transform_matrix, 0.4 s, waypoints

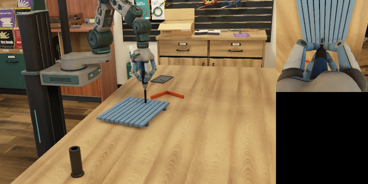R 521 -122 920, 0 -2 -100, -57 82 -2, 24, tips 0 -22 155, 19 0 155, 0 21 155, -21 0 155. Base. Camera 994 -1666 1400, -30 90 -32, 95 30 -5
matrix: -0.823 -0.568 0.002 0.521 -0.567 0.823 -0.018 -0.122 0.009 -0.016 -1.000 0.920; gripper: 0.024; thumb: 0.000 -0.022 0.155; index: 0.019 0.000 0.155; middle: 0.000 0.021 0.155; ring: -0.021 0.000 0.155
base: 0.000 0.000 0.000

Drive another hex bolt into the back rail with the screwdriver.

matrix: -0.823 -0.568 0.009 0.519 -0.555 0.801 -0.226 -0.090 0.121 -0.191 -0.974 0.916; gripper: 0.010; thumb: -0.001 -0.002 0.144; index: -0.007 -0.001 0.138; middle: -0.006 -0.011 0.134; ring: 0.011 -0.001 0.133
